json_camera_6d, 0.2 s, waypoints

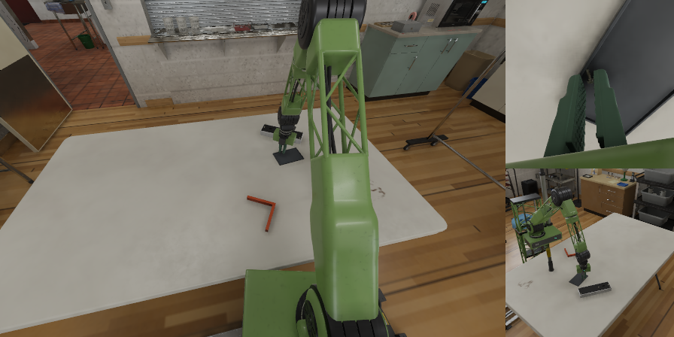R 165 -91 1079, -1 66 75, 91 32 -27, 11. Base. Head 2 48. Camera 747, 0 -67 -74
{"arm": {"position": [0.165, -0.091, 1.079], "rotation": [0.423, -0.676, 0.604, 0.906, 0.323, -0.273], "gripper": 0.011}, "base": [0.000, 0.000, 0.000], "head": [0.034, 0.836]}

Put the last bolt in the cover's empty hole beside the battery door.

{"arm": {"position": [0.166, -0.089, 1.082], "rotation": [0.423, -0.676, 0.604, 0.906, 0.323, -0.273], "gripper": 0.011}, "base": [0.000, 0.000, 0.000], "head": [0.034, 0.836]}
